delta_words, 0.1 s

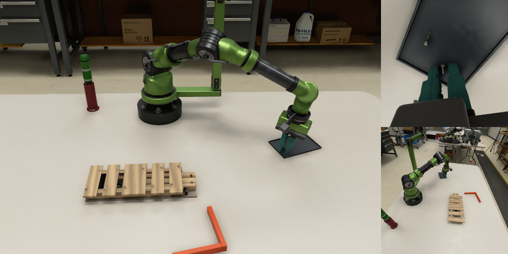R 310 706 930, -14 99 7, 87 16 -47, 13. Camera 723, 0 56 83, 100 0 0

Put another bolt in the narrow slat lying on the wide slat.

R right 1 down 1 away 1 tipright 1 open 3
